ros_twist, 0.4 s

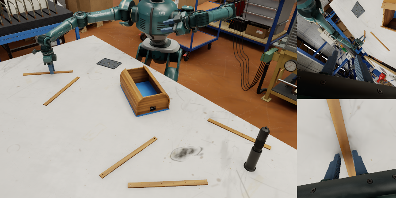R 543 -542 776, 1 1 -100, -89 -45 -1, 29. L 449 168 1130, -20 -91 -36, 87 0 -50, 40. Base. Camera 1648 469 1586, -76 -24 -60, -31 95 1

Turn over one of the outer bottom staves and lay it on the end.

right_twist: {linear: {x: 0.000, y: 0.000, z: -0.007}, angular: {x: 0.00, y: 0.00, z: 0.00}}
right_gripper: {position: 0.029}
left_twist: {linear: {x: 0.000, y: 0.000, z: 0.000}, angular: {x: 0.00, y: 0.00, z: 0.00}}
left_gripper: {position: 0.040}
cmd_vel: {linear: {x: 0.000, y: 0.000}, angular: {z: 0.000}}
